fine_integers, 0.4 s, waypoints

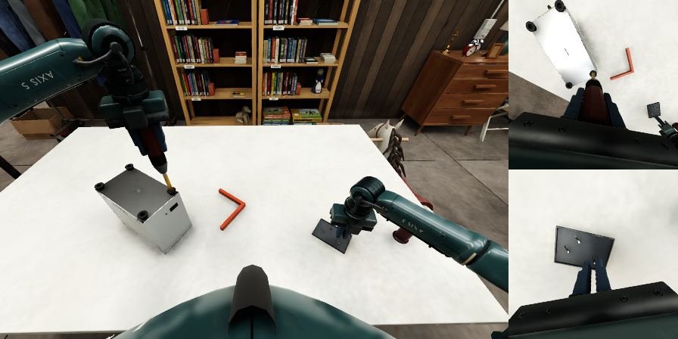R 427 -284 49, 0 0 -100, -21 -98 0, 9. L 484 233 353, 0 1 -100, 33 -94 -1, 34. Base. Camera 111 -1 630, 73 -1 -68, -1 -100 0
42680,-28378,4879,31208,-3314,-12,939,48439,23284,35258,-30848,-5232,-68,3362,0,0,0

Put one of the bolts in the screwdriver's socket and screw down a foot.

42671,-28382,4820,31304,-3368,-28,969,48440,23291,34748,-30912,-5342,-51,0,0,30,2
